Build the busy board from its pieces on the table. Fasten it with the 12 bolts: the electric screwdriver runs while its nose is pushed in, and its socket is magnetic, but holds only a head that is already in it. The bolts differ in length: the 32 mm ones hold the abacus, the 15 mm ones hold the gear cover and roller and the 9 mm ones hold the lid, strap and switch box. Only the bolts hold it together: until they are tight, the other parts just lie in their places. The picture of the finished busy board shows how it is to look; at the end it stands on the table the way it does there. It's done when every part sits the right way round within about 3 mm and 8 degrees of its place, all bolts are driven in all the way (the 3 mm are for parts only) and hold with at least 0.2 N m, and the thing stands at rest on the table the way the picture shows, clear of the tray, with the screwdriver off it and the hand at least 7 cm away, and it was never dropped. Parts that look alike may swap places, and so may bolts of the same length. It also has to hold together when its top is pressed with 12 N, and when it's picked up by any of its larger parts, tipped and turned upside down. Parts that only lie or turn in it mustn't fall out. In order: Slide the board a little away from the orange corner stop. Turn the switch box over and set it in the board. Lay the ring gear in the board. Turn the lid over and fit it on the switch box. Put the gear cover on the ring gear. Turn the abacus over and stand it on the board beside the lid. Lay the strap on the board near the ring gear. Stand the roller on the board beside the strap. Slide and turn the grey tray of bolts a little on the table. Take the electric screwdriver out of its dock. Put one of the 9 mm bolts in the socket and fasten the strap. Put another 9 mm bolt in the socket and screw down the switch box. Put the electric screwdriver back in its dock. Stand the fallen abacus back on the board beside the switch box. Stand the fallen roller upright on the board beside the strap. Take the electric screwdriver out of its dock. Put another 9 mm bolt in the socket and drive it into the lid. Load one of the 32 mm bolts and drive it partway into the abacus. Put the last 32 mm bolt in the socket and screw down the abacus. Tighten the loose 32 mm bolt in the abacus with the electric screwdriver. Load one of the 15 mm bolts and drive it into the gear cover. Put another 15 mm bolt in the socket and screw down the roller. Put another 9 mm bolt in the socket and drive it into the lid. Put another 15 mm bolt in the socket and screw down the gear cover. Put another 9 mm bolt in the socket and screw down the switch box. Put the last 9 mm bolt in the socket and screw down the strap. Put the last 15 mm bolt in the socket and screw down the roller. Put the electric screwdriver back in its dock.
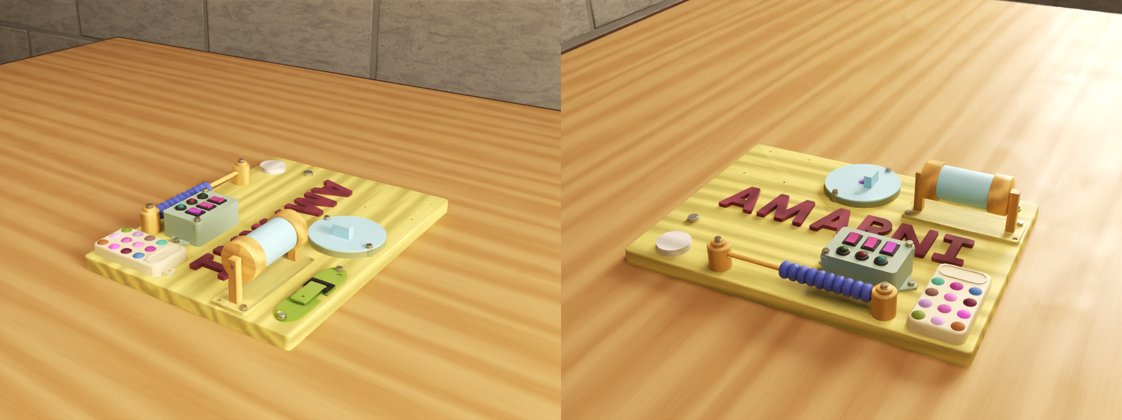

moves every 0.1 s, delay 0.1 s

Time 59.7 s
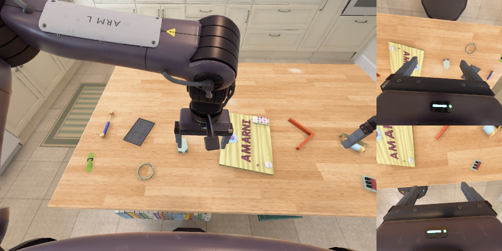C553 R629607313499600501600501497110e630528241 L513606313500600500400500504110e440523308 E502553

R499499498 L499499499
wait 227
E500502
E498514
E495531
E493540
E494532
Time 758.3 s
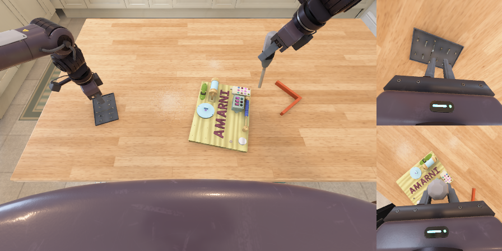C562 R561595363469592526569503573034e620536283 L413647358499600503447497585019e393549291 E500562

R452495498501485503500 L520505501498513500500
R451496498501485503500 L514504500499509500500
R450496499501485504500e476496522 L509502500500505499500
R450498499502485504500
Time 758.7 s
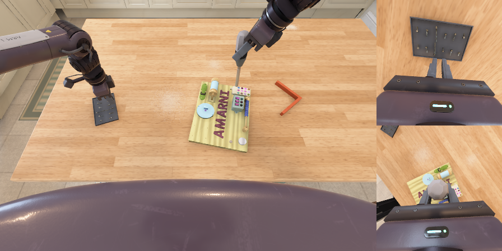C562 R540594363460590518550505587034e612535292 L422650359500600500465500594011e398549296 E500562

R451499498503485504500 L501499498500500500503
R451498498502485505500
R452499499502485505500
R452497500503486505500e469499519 L500499499
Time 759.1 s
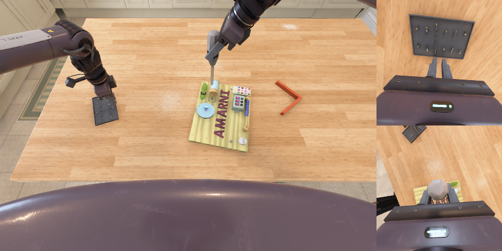C562 R518594363451587510528505596034e602534301 L423650359501600500467500594011e398549296 E500562

R454496499503487505500 L500499499500500500503
R458496499503488505500 L500499499500500500495
R466497499503490504500
R477497499502493503500
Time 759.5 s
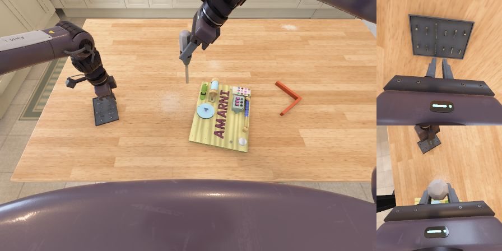C562 R498594363444583502508503600034e589535308 L423651359501600500467500594013e399550296 E500562

R488498499501496502500
R496498499501498501500
hold
hold
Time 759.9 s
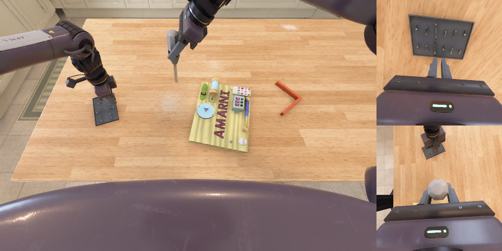C562 R490594363442581499500501600034e584535310 L423651359501600500467501594009e399550296 E500562

hold
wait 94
L497499498500501500500
L492500497500502500500
L485501496500502500500
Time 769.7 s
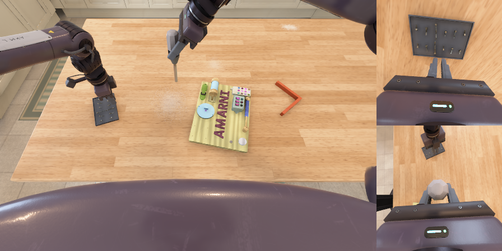C562 R490594363442581500500501600034e584535310 L423651359501600500467501594009e398550296 E500562

L478501495500503500500
L478501494500504500500
L483501494500503500500
L491500496500502501500
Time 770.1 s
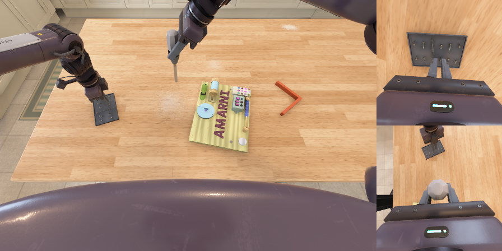C562 R490594363442581500500501600034e584535310 L414652357501600499471501596009e395550293 E500562

L497499498
hold
hold
hold
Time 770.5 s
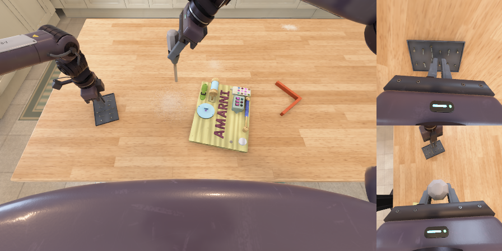C562 R490594363442581500500501600034e584535310 L412652357500600499473501596009e395550293 E500562

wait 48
L500500498
L499502498
L497504498
L497505498501500500500
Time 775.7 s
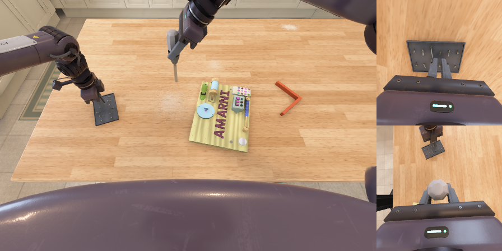C562 R490594363442581500500501600034e584535310 L411653356500600499473501596009e394550293 E500562

L497505497
L498505498
L498504499
L499503499
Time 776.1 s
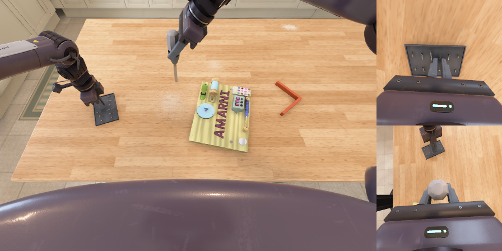C562 R490593363442581500500501600034e584535310 L410656356500600500473500596009e394551292 E500562

L500503498
L501502498
L501501499
L501501499
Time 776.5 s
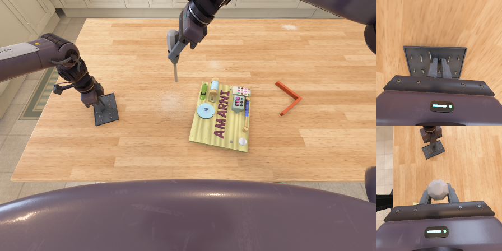C562 R490594363442581500500501600034e584535310 L409657356500600500473500596009e394552292 E500562

hold
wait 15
L501500499500500500503
L501499499500500500503
L501499499500500500503
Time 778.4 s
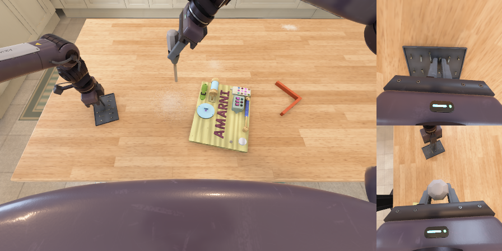C562 R490593364442581500500501600034e584535310 L409658356501600500473500596009e394552292 E500562

L501499499500500500496
hold
hold
hold
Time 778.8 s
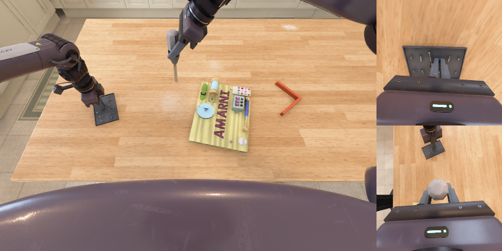C562 R490594364442581500500501600034e584535310 L409658356501600500473500596004e394552292 E500562

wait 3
L500499498
hold
L499499498
L499499498
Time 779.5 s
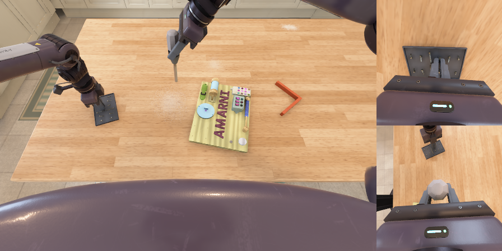C562 R490594363442581500500501600034e584535310 L409658356501600500473500596004e394552292 E500562

L499499498
L499499498
L499499498500500500495
hold
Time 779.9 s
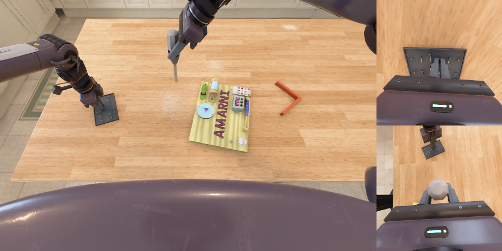C562 R490594364442581500500501600034e584535310 L408658356501600500473500596004e394552292 E500562

hold
hold
hold
hold
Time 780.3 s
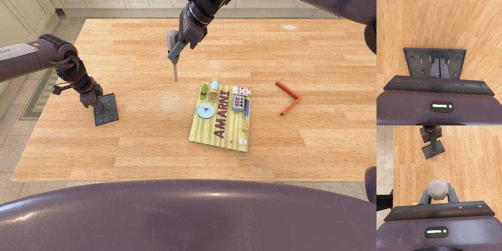C562 R490594363442581500500501600034e584535310 L408658356501600500473500596002e394552292 E500562

hold
L501497499
L501494499
L501490499
L503486498501502500500
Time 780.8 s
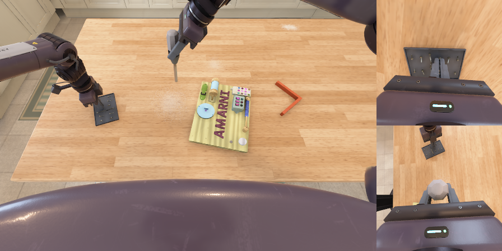C562 R490594363442581499500501600034e584535310 L408656356501600500473500596002e394552292 E500562

L508484499504505499500
L515485500507511497500
L523489500511518495500
L531492502516524495500e486496482
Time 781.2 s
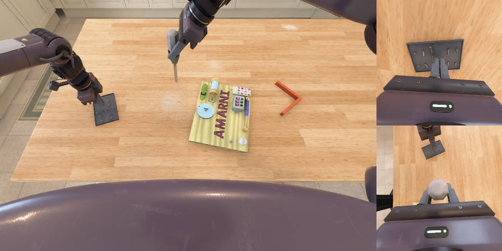C562 R490593363442581499500501600034e584535310 L413651356504600507485493599002e390549288 E500562

L536494502519527496500
L538495502521529497500
L538496502522529498500
L537496502524528500500
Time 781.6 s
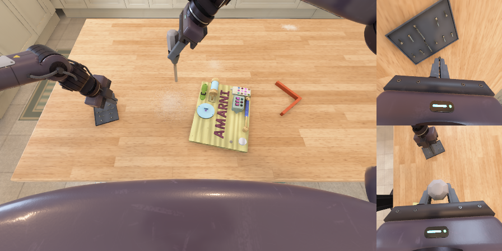C562 R490593364442581500500501600034e584535310 L428649358518593531525465590002e384549279 E500562

L537495502525527502500
L538495502526525504500
L538494503527524506500
L537493502528523507500
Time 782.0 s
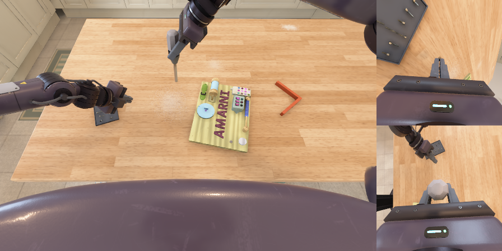C562 R490594364442581500500501600034e584535310 L444647360531578554557440555002e381552273 E500562

L536493502529521509500
L536494501530519510500e506520508
L537493500530518511500
L536493500531516513500
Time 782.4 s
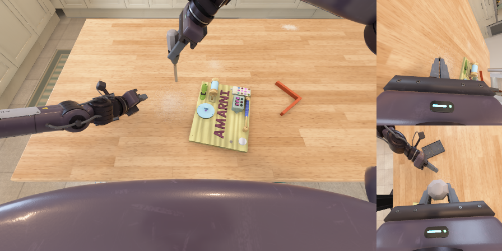C562 R490593364442581500500501600034e584535310 L460644361541556572577436506002e382558274 E500562

L537493500532514514500e518531519
L538494499532511515500e522538518
L537494499533509515500
L535493499532507515500
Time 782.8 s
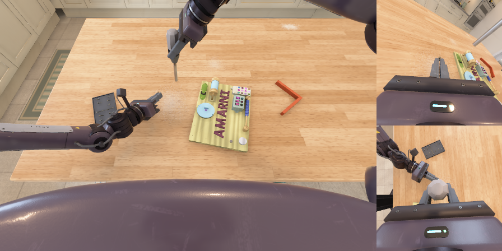C562 R490593364442581500500501600034e584535310 L476640362547529583585462465002e388570281 E500562

L532494498529505514500
L527495498524502511500
L519496498517501508500
L511497499510501505500
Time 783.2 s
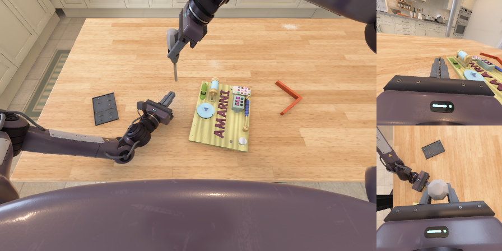C562 R490593364442581500500501600034e584535310 L489638361550504587587495450002e401584289 E500562

L505498499
L502499498501500501500
hold
hold
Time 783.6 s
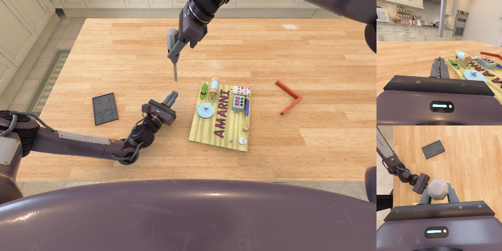C562 R490593364442581500500501600034e584535310 L491637361550500587587501450002e405586290 E500562

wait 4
L500499500500500500509
L501499501
L502499502
L503499503
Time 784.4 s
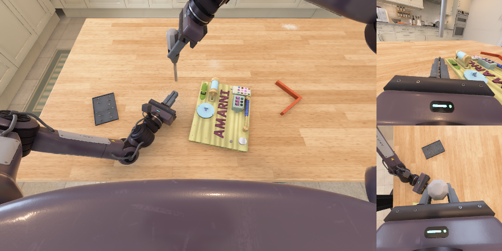C562 R490593364442581500500501600034e584535310 L491637362550501587587501450002e405586290 E500562

L503498504
L503498504501500500509
L503499503
L502499502500500500509
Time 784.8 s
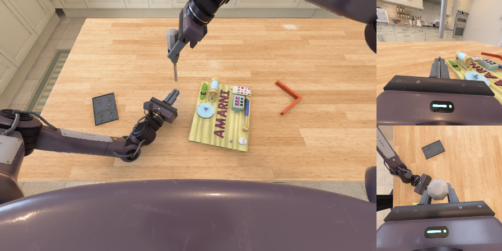C562 R490593364442581500500501600034e584535310 L492637364550500587587502450002e406586290 E500562

L502499501
L501499500
hold
hold
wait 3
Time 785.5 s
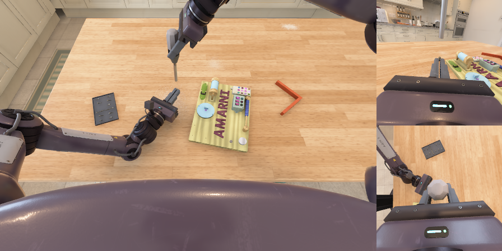C562 R490593364442581500500501600034e584535310 L493637365550500587587501450003e406587291 E500562

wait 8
R501500498
R501504498e498499501
R501508498
R501511498500500500500
R501513498
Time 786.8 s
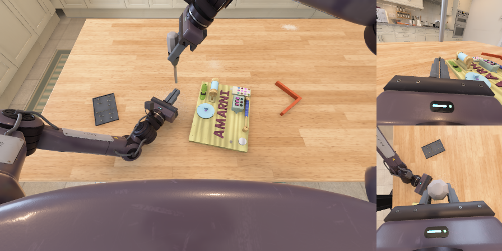C562 R490596363442581499500501600034e584536310 L493638365550500587587501450003e407587291 E500562

R501511498
R501508498
R501504499
R500501499
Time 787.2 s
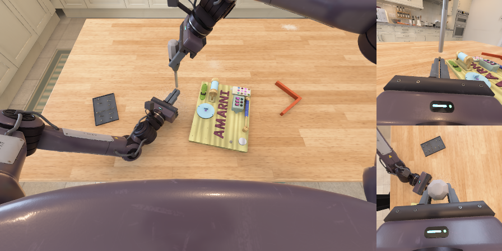C562 R490601363442581499500501600034e584539311 L493638365550500587587501450003e407587291 E500562

R500500498
hold
hold
hold
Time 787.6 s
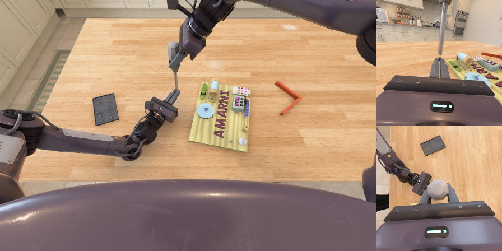C562 R490602363442581499500501600034e584539311 L493638365550500587587501450003e407587291 E500562

R501498499
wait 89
R501499498
R500500497
R500502497
R500502497
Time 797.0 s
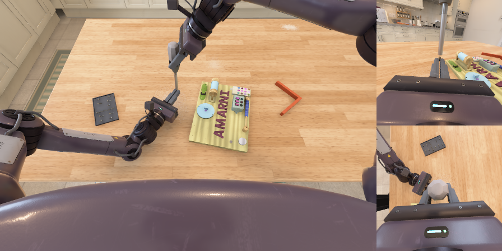C562 R490603363442581499500501600034e584539311 L493638365550500587587501450003e407587291 E500562

R501501498
R501501498
R500502499
R500502499
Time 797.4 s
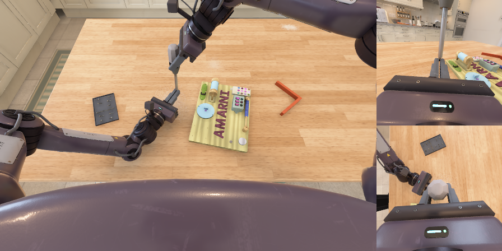C562 R490604363442581499500501600034e585540311 L493638365550500587587501450003e407587291 E500562

R501502498
R501502498 L501497499501500499509
R501500498
R501496499
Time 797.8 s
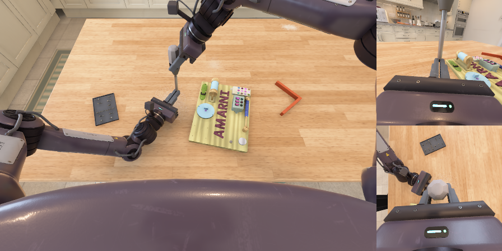C562 R490605363442581499500501600034e585541311 L493638365550500587587501450003e407587291 E500562

R501495499
R501496499 L500499499
R501497500 L500500499
R501499500
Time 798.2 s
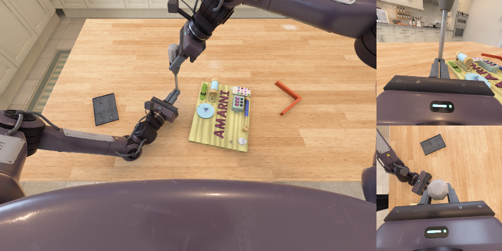C562 R490604363442581499500501600034e584540311 L493637365550499587587501450003e407587291 E500562

R501501499
R501504498
R501505498
R501506498
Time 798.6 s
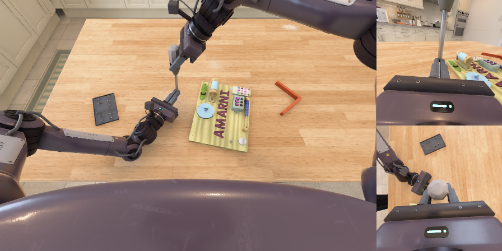C562 R490605363442581499500501600034e584541311 L493638365550500587587501450003e407587291 E500562

R501507498
R501507498
R501505498
R501501498
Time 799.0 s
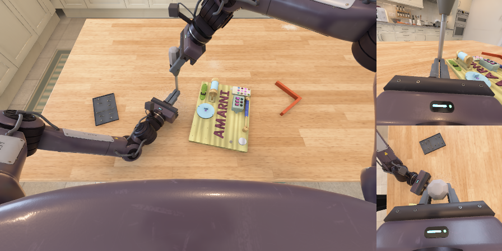C562 R490607363442581500500500600034e585542311 L493638365550501587587501450003e407587291 E500562

R501498498
R501497497 L500497499
R501499498500500500500 L501500499500500500500
R501501499
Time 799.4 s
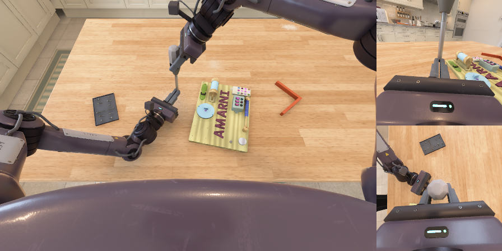C562 R491605363442581500500500600034e585541311 L493638365550500587587501450003e407587291 E500562

hold
L500499498
hold
hold
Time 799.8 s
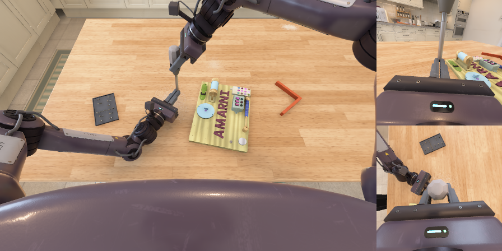C562 R491606363442581499500501600034e585541311 L493638365550500587587501450003e407587291 E500562

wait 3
L500499499500500500514
L500499499500500500513
R500498499
hold
R500498499
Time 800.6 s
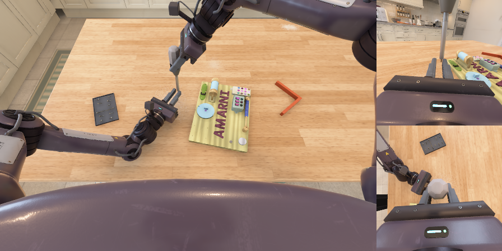C562 R491606363442581499500501600034e584541311 L492638365550501587587501450016e407587291 E500562

L501499498
hold
hold
hold
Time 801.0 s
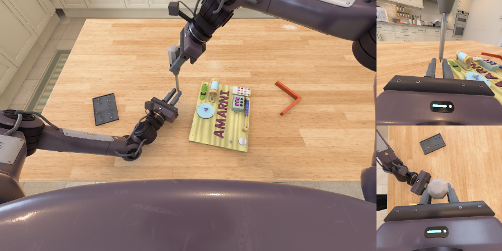C562 R490606363442581499500501600034e584541311 L493638365550501587587501450016e407587291 E500562

hold
hold
hold
hold
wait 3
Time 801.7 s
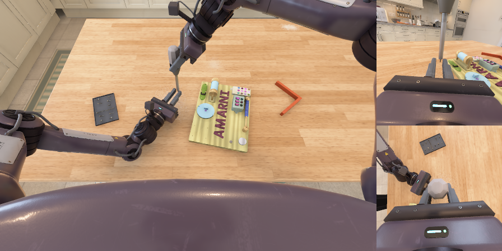C562 R490606363442581499500501600034e584541311 L493638365550501587587501450016e407587291 E500562

hold
R501497499
R501494499
R500489498
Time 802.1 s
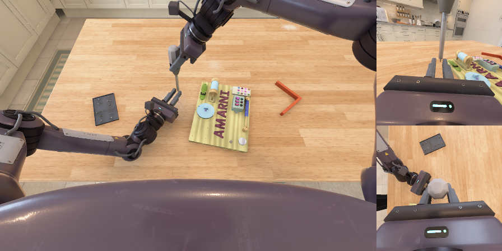C562 R491605363442581499500501600034e584541311 L493638365550501587587501450016e407587291 E500562

R500486498
R501487498
R501489499
hold
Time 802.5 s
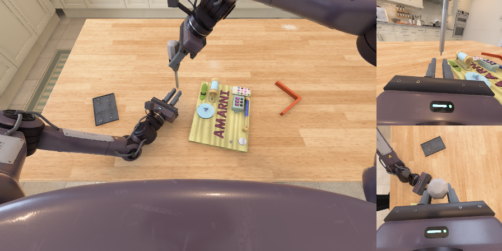C562 R490601363442581499500501600034e585539311 L493638365550501587587501450016e407587291 E500562

hold
hold
hold
R501498498
hold
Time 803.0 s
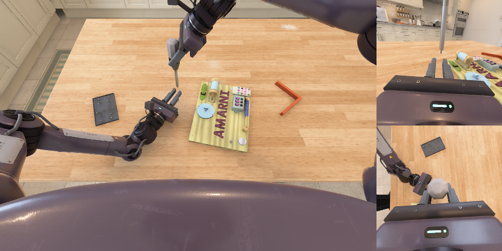C562 R490600363442581499500501600034e584539311 L493638365550501587587501450016e407587291 E500562

hold
hold
hold
hold
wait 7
